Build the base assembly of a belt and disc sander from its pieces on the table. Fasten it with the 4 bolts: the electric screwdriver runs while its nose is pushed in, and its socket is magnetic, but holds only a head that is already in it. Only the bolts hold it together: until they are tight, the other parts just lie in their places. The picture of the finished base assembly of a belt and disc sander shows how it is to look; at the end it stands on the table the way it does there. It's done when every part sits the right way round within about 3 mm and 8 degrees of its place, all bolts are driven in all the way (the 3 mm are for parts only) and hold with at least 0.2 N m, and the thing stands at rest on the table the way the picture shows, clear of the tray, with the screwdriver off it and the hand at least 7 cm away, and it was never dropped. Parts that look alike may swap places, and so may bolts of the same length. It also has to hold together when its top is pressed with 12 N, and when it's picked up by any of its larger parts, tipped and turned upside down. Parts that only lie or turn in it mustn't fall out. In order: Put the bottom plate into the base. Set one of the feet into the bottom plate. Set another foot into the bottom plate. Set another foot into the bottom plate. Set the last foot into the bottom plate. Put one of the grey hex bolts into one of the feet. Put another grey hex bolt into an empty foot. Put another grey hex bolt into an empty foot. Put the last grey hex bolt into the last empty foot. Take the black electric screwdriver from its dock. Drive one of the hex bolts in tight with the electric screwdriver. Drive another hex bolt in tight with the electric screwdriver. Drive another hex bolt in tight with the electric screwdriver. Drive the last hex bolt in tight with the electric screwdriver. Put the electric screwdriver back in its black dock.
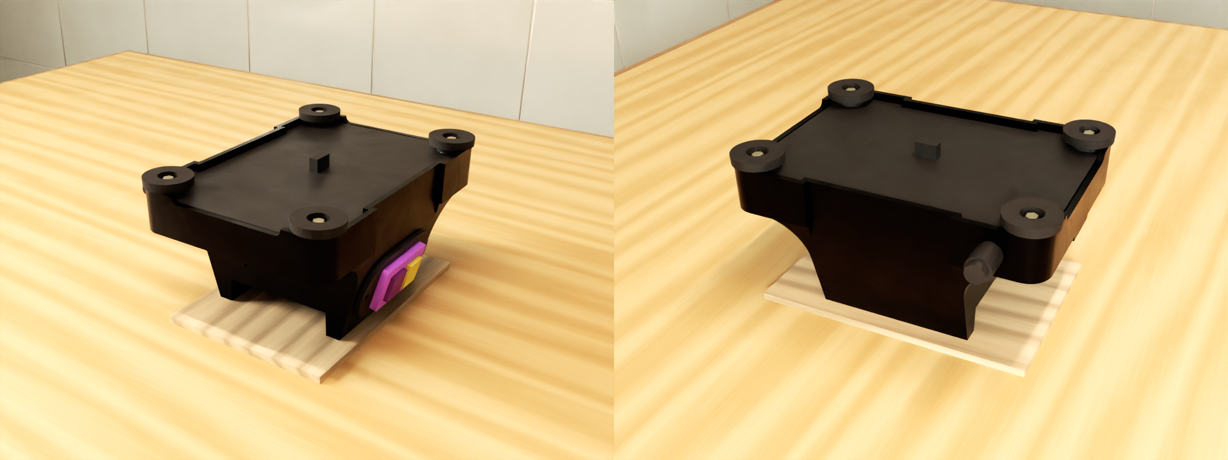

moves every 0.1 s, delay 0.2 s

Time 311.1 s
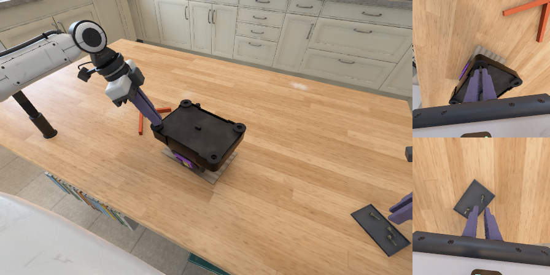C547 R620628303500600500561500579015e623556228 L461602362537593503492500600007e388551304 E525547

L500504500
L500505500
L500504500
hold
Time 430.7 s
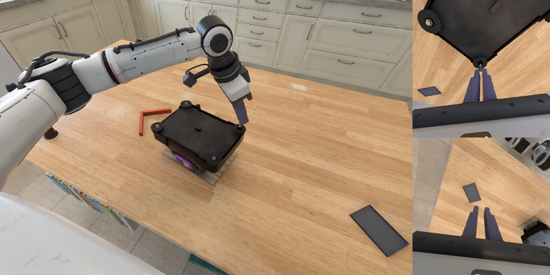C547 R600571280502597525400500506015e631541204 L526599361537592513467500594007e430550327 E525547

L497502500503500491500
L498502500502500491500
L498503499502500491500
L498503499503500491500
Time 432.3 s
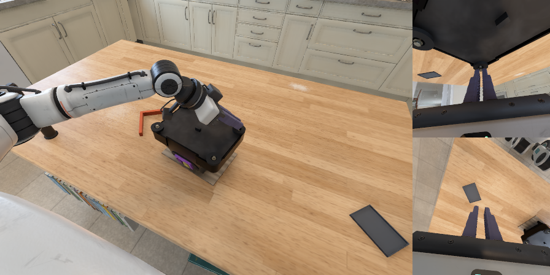C547 R600571280502597525400500506015e631541204 L522603360568570523468501595007e408559316 E525547

L503501501497500511500
L503501501497500510500
L503501501497500509500
L503501501496500510500
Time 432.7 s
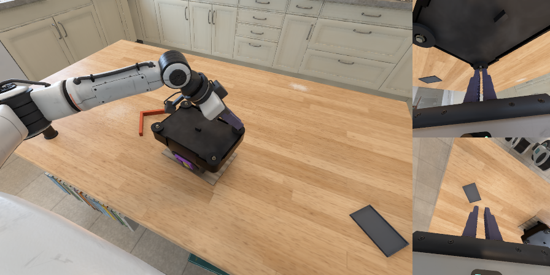C547 R600571280502597525400500506015e631541204 L523603360558579519468500595007e416557321 E525547

L503501501497499510500
L503500501497499509500
L503500501497500509500
L503501501497500509500
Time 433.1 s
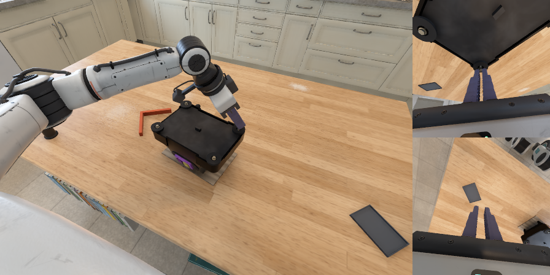C547 R600571280502597525400500506015e631541204 L524603361546588515467501594007e425554325 E525547

hold
hold
L499502500
L500504500
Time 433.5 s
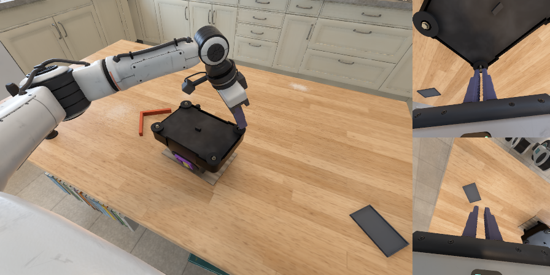C547 R600571280502597525400500506015e630541204 L525603361537592512467501594007e431552326 E525547

L500505500
L500504500e500498501
hold
hold
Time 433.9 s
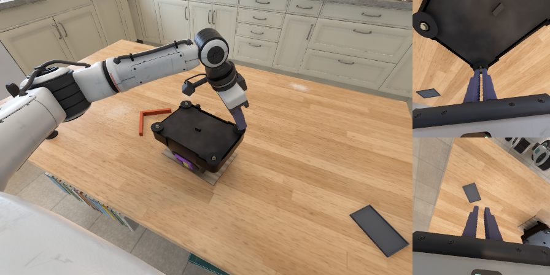C547 R600571280502597525400500506015e631541204 L525605361537592512467501594007e431552326 E525547

hold
hold
hold
hold
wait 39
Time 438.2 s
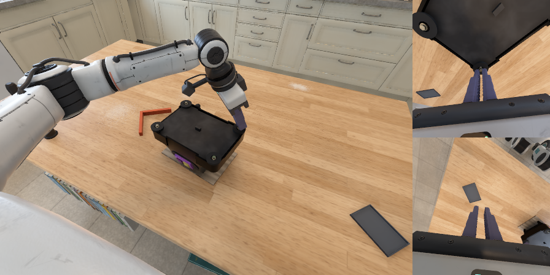C547 R600571280502597525400500506015e631541204 L525605361537592512467501594007e431552326 E525547

hold
hold
L500501500500500500514
L500501500500500500510
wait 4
L501495500
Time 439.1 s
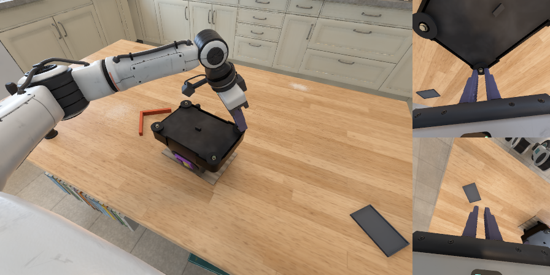C547 R600571280502597525400500506015e631541204 L525605361537592512467501594017e431552326 E525547

L500488500
L492482500
L479479501500499500504
L465482502500495500500
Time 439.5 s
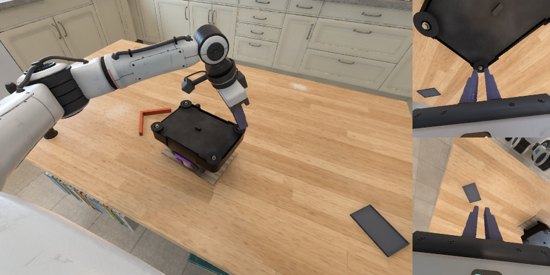C547 R600571280502597525400500506015e630541204 L524601361537592512467501594017e430550326 E525547

L455488503500491500500
L449493504501488500510
L448496504501485500500
L448497504501482500505e459492481
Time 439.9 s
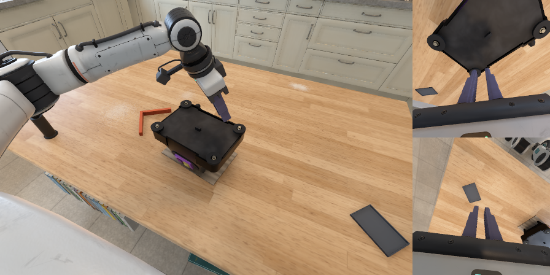C547 R600571280502597525400500506015e631541204 L506595362536592518455500589027e414548322 E525547

L447498504501480500500
L446499504501480500506
L446500505501480500500
L447500505500479500505
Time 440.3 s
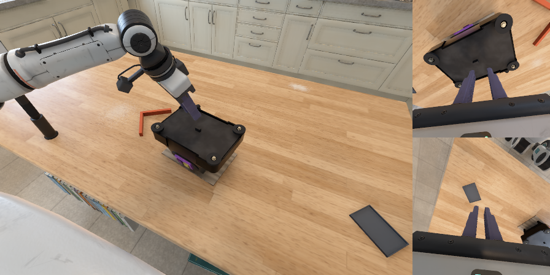C547 R600572280502597525400500506015e631541203 L483594364529591530432498573038e396545312 E525547

L447500504501478500500
L446501503501478501506
L446501503501478501500
L446502504501478500505
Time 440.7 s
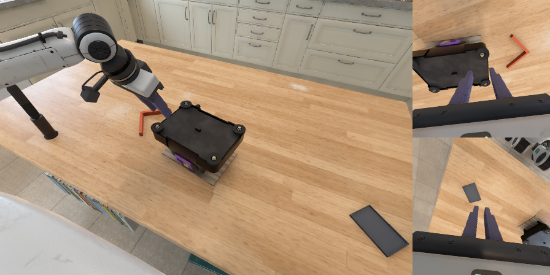C547 R600571280502597525400500506015e631541203 L459594365518590539412498547049e383541300 E525547

L446502504502478500500
L445501503502478500506
L445501503501478500500
L444502504501478500505
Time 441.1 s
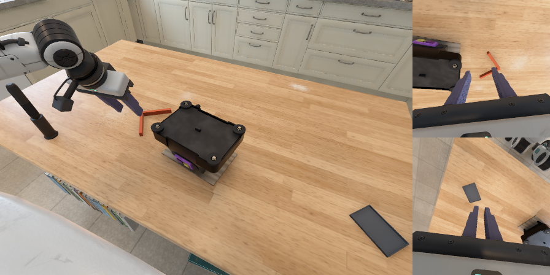C547 R600571280502597525400500506015e631541203 L436595366505589545401497515060e375536288 E525547

L445503504501478500500e491494480
Re500499499 L446503503501478500500
L446503502502479500500e494495485
L446503502502479501500
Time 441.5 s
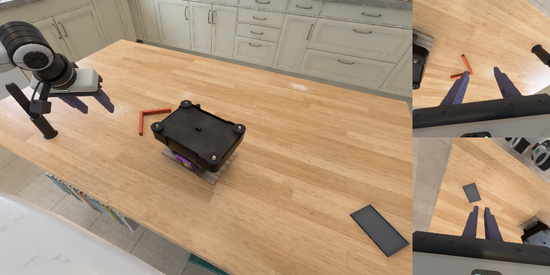C547 R600571280502597525400500506015e631541204 L412596367490588546402498481065e371531279 E525547

L446504502501479500500
L446503503501480500504
L447503503501481500500
L447503504502483501500
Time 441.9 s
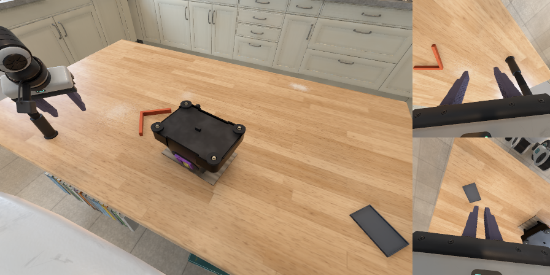C547 R600571280502597525400500506015e631541204 L388597368476587542412499452065e369530274 E525547

L447504506502485501497
L450505507501489500500
L456505509500493500500
L466504509500496500500
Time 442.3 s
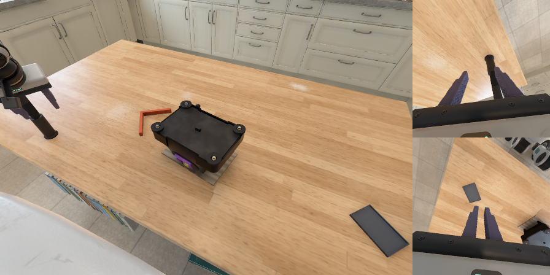C547 R600571280502597525400500506015e631541204 L365599371467587537425500434069e369529274 E525547

L478504509
L488503507
L496501504501500501500
hold
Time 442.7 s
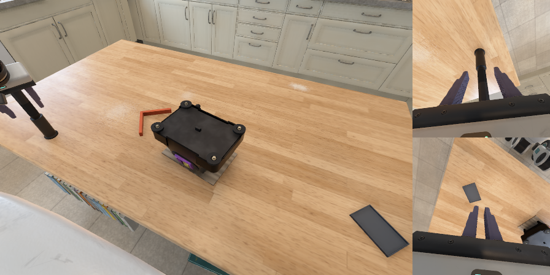C547 R600571280502597525400500506015e631541204 L354601374466587536427500431066e370531276 E525547

hold
hold
hold
hold
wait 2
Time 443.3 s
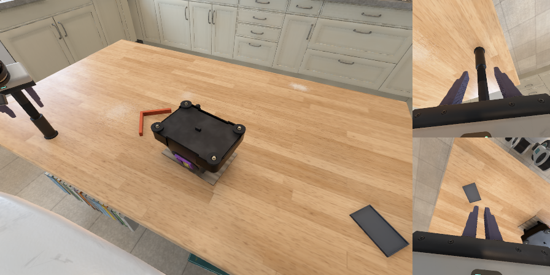C547 R600571280502597525400500506015e631541204 L354601374465586536428500431066e370531276 E525547

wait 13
L498501502
L493503508
L488506514
L484509520
L482510522
L485508518
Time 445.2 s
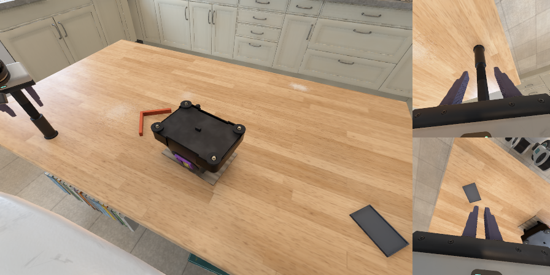C547 R600571280502597525400500506015e631541204 L350603379466587536428500431066e371533281 E525547

L489505512
L493503508
L495502505
hold
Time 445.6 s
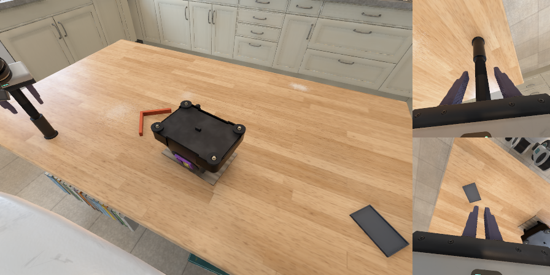C547 R600571280502597525400500506015e631541204 L344606385466587536428500431066e374537287 E525547

hold
L500499499500500500460
L500500500500500500460
L500500500500500500460
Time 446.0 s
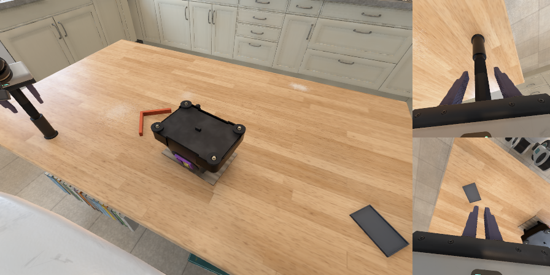C547 R600571280502597525400500506015e631541204 L344606386465587536428500431066e375537288 E525547

hold
L500500500500500500460
L500500500500500500490
L500500500500500500490
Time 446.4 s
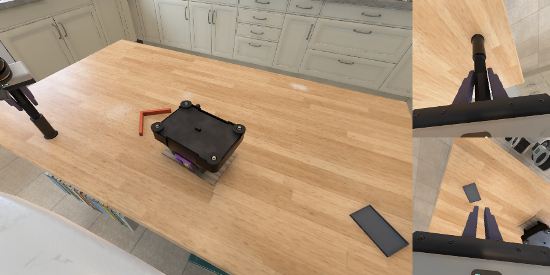C547 R600571280502597525400500506015e631541204 L344606386466587536428500431028e375537288 E525547

L500500500500500500490
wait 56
L500496500
L500489500
L500477500
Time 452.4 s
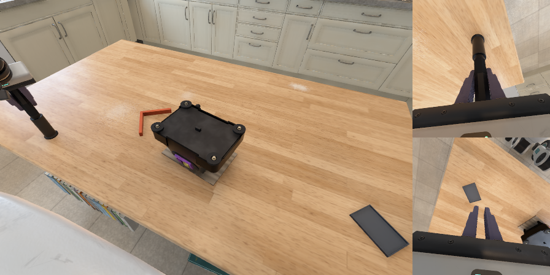C547 R600571280502597525400500506015e631541204 L344606386466587536428500431028e375537288 E525547

L500464500
L500455499
L501450500
L504452500
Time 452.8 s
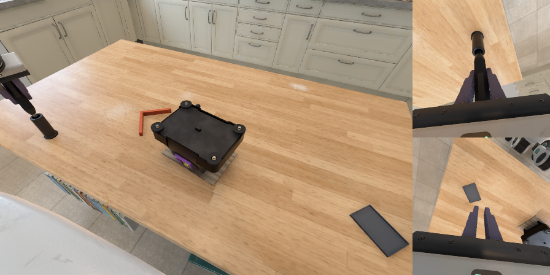C547 R600571280502597525400500506015e631541204 L344595386466587536428500431028e374536287 E525547

L511458498500501501500
L523466496500503501500
L536474493500506500500
L546481491500510500500
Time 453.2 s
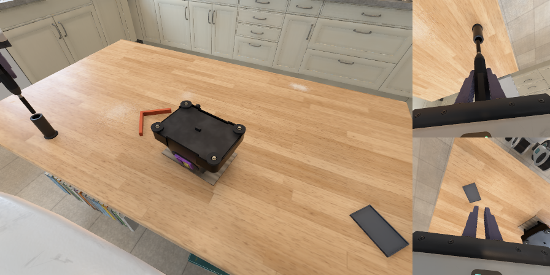C547 R600571280502597525400500506015e631541204 L347575386466586537427500432028e375535288 E525547

L550485491500512500500
L551488491500513499500
L553491491499514499500
L554492490499514499500
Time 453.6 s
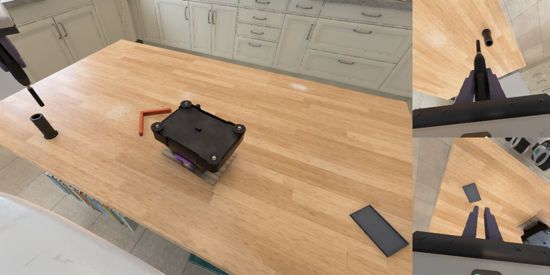C547 R600571280502597525400500506015e631541204 L367567382471586542417499444028e373533284 E525547

L556494490500514499500
L556494490500515499500
L555495490499515500500
L554495490499514500500
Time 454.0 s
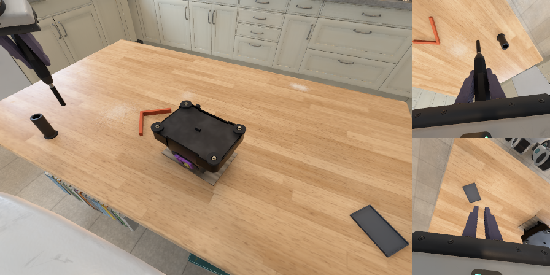C547 R600571280502597525400500506015e631541204 L390564378480586547408500462028e373533284 E525547

L554495490500514499500
L554495490500514499500
L554497490500514499500
L554497490500514500500e512501518
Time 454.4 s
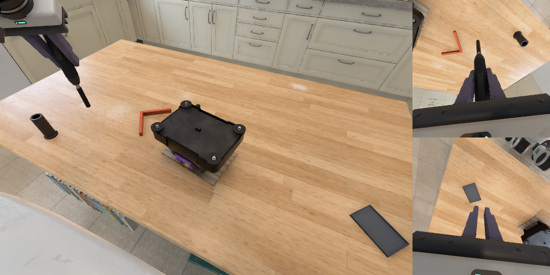C547 R600571280502597525400500506015e631541204 L413562374491586550402500483028e375535289 E525547

L554498489499514500500
L553499489499513500500e516501521
Re500501500 L553501490500513499500
L550504491500511499500e518502521
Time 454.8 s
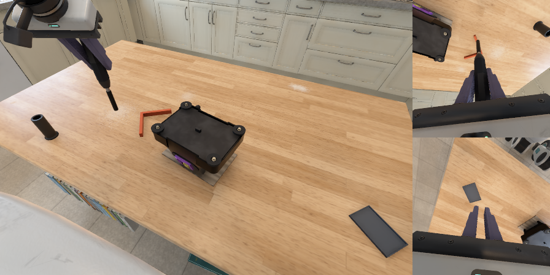C547 R600573280502597525400500506015e631541203 L437563370501587550400499503028e382537299 E525547

Re500503502 L544509491500508500500
L534510493500505500500e514500514
Re500502501 L520513496
L509510499e501500501
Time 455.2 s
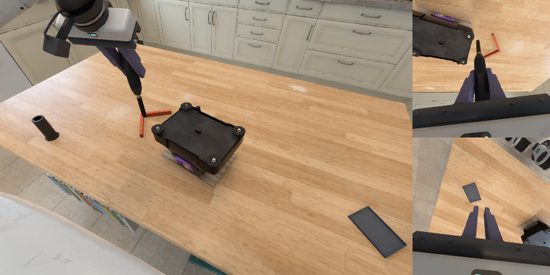C547 R600573280502597525400500506015e631541203 L457566366508587549402499518028e389539307 E525547

Re500502501 L503507499
Le498498499
hold
hold
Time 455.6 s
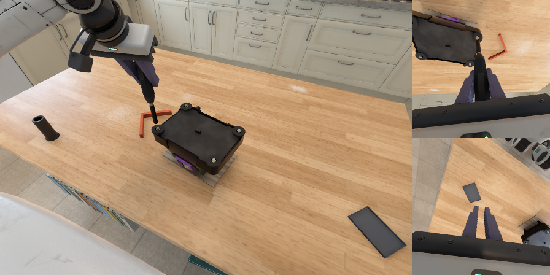C547 R600573280502597525400500506015e631542203 L461570366509587549402500519028e390540308 E525547

hold
hold
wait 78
L499500500500500499500
L498502500
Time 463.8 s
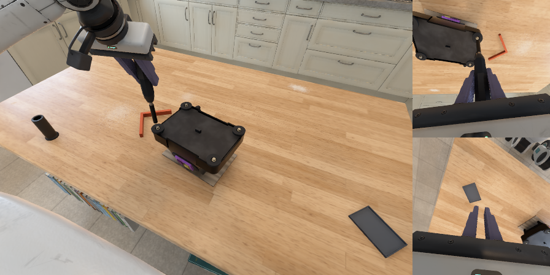C547 R600573280502597525400500506015e631542203 L461570366509587549402500519028e390539308 E525547

L498503501500500498500
L497504501500500498500
L497504501500500498500
L498504500499500498500
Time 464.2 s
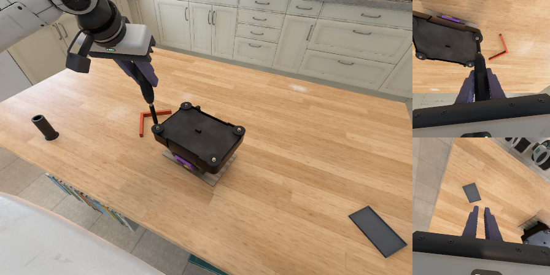C547 R600573280502597525400500506015e631542203 L460571366511586549402502518028e388539306 E525547

L498503500499500498500
L497503501500500498500
L497503501500500497500
L496503500499500497500
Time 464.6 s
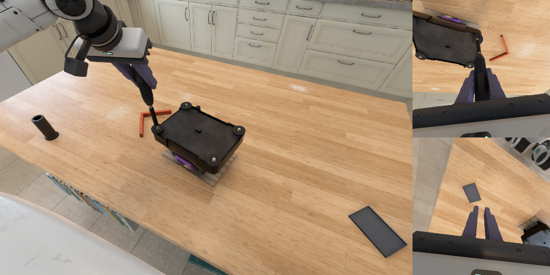C547 R600573280502597525400500506015e631542203 L459573367514586548402506518028e385539303 E525547

L496502500499500497500
L496502501499500496500
L496501501499500496500
L496501500499500496500
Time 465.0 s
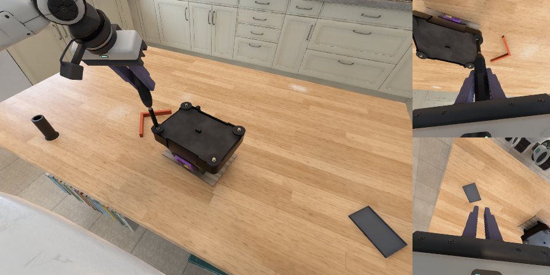C547 R600573280502597525400500506015e631542203 L457575367519586547402511518028e382539300 E525547

L496501500499500496500
L495501501500500497500
L497500500500500498500
L500501500
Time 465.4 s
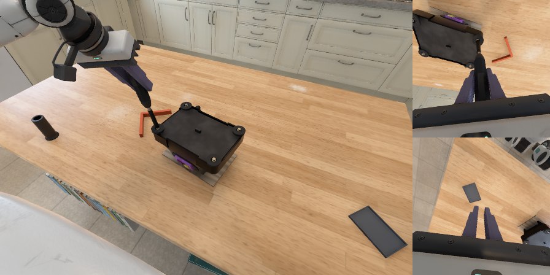C547 R600573280502597525400500506015e631542203 L456575367524585546403517518028e379538296 E525547

L503501499
L504501499
L504500499
L504500499
